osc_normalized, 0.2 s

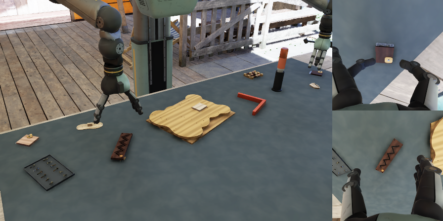R 506 -469 133, 0 0 -100, 0 100 0, 126, tips 0 -75 145, 23 74 147, 0 74 147, -23 74 147. L 437 724 53, 1 -3 -100, -45 89 -3, 51, tips 0 36 131, 23 -103 129, 0 -34 133, -23 -103 129. Base. Camera 1342 -773 644, -75 44 -50, 51 86 0

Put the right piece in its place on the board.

[0.000, 0.000, 0.000, 0.000, 0.000, 0.000, -1.00, 0.000, 0.000, 0.000, 0.000, 0.000, 0.000, 0.000, 0.000, 0.000, 0.000, 0.000, 0.000, 0.004, -0.002, -0.031, 0.000, 0.000, 0.000, 0.18, 0.000, 0.000, 0.000, 0.000, 0.000, 0.000, 0.000, 0.000, 0.000, 0.000, 0.000, 0.000, 0.000, 0.000, 0.000]
